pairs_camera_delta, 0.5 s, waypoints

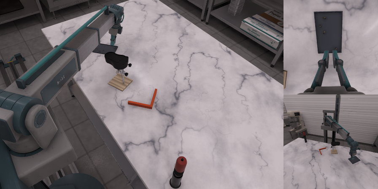R -185 -336 1474, -18 59 79, 24 -75 61, 11. Base. Camera 972, 0 -65 -76

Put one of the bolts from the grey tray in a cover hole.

position x=-5 y=+7 z=+46 rotation rx=-0.7 ry=+3.3 rz=+5.8 | base forward=+0 left=+0 turn_left=+0.0
